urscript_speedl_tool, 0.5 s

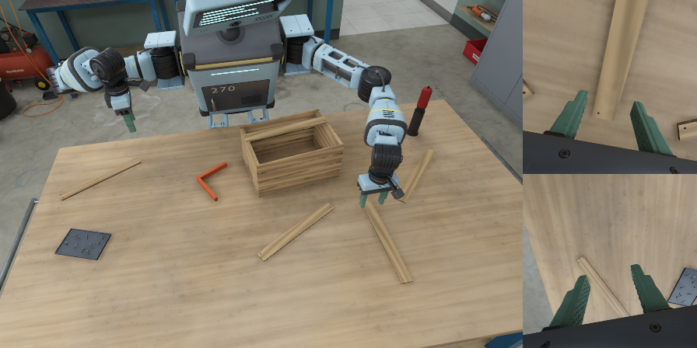R -454 668 877, 0 100 1, 30 1 -96, 52. L 324 888 696, 0 100 0, -99 0 -17, 54. Base. Camera 931, -3 73 69, 100 4 0

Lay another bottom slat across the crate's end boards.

speedl(in_tool([-0.046, -0.010, -0.007, 0.00, 0.00, 0.00]), a=5) # right
rq_move(135) # right
speedl(in_tool([0.000, -0.001, 0.004, 0.00, 0.00, 0.00]), a=5) # left
rq_move(130) # left
set_base([0.000, 0.000, 0.000])
